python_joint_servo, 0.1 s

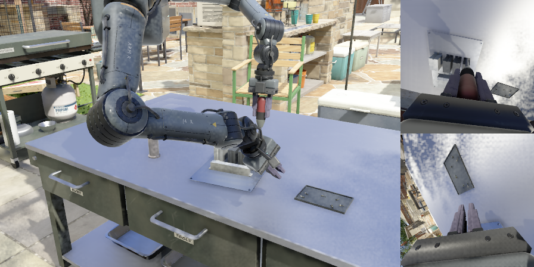R joints -8 48 -34 112 -16 -32 -50, 409 -191 97, 56 36 -74, -60 -44 -67, 10. L joints 84 31 -110 106 -63 -6 48, 399 104 181, -6 -13 -99, 91 -42 -1, 34. Torso joints 531. Base. Camera 212 -1180 601, -2 93 -36, 100 1 -3
right.servo_j([-0.132, 0.838, -0.597, 1.963, -0.282, -0.555, -0.881])
right.gripper.move(0.010)
left.servo_j([1.460, 0.535, -1.920, 1.852, -1.098, -0.104, 0.844])
left.gripper.move(0.034)
torso.move(0.531)
base.move(0.000, 0.000, 0.000)

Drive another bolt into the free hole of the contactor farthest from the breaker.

right.servo_j([-0.083, 0.761, -0.541, 1.920, -0.436, -0.642, -0.596])
left.servo_j([1.457, 0.536, -1.921, 1.852, -1.095, -0.108, 0.844])
left.gripper.move(0.010)
